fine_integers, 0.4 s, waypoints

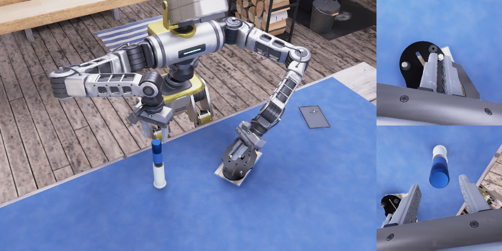R 361 -277 1013, 0 0 -100, -82 -57 0, 58. L 447 -10 859, -4 -65 -76, -100 6 0, 8. Base. Camera 1171 -601 1854, -65 36 -68, 48 88 0
36086,-27724,101305,-27799,14556,-54,5831,44683,-1014,85913,17515,-18566,6461,810,0,0,0

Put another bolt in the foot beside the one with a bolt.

36070,-27727,101283,-27796,14553,-41,5831,45427,-3366,83994,16060,-18761,6594,9,1,-1,3
